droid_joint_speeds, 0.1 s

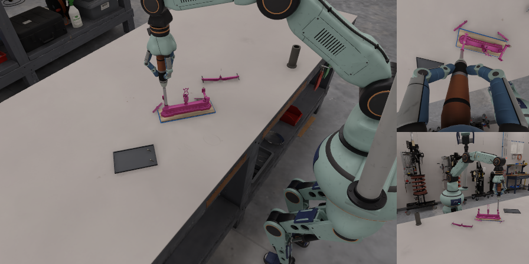R joints -16 42 56 -1 73 160, 601 173 227, -1 2 -100, -81 -59 0, 22, tips 0 -25 145, 15 7 144, -15 7 144. Torso joints 253. Base. Camera -13 787 836, 42 -55 -73, -80 -60 -1

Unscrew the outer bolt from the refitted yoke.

[0.00, 0.04, -0.08, -0.01, 0.06, -1.36, 0.94, 0.000, 0.000, 0.000, 0.000, 0.000, 0.000, 0.000, 0.000, 0.000, 0.000, 0.000, 0.000, 0.00]
